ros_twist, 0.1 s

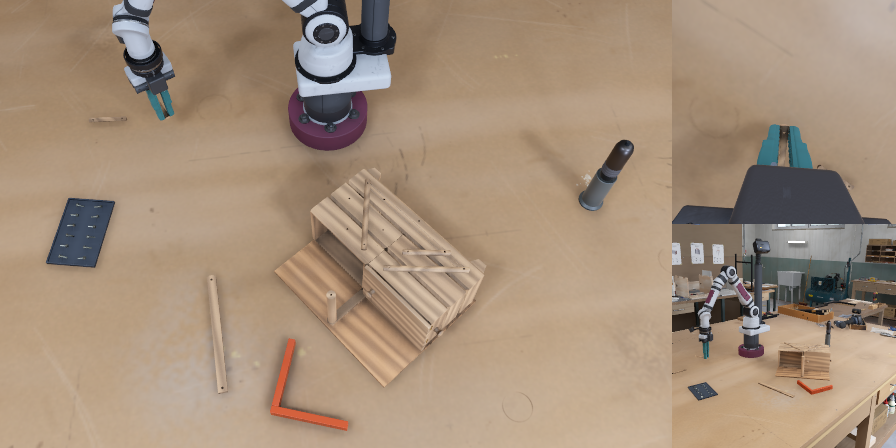R -10 -340 71, -1 -1 -100, 44 -90 0, 10. Camera 879 -82 1090, -49 5 -87, 13 99 -1

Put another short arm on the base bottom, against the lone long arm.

twist: {linear: {x: 0.177, y: 0.020, z: 0.146}, angular: {x: 0.00, y: -0.01, z: -0.27}}
gripper: {position: 0.007}
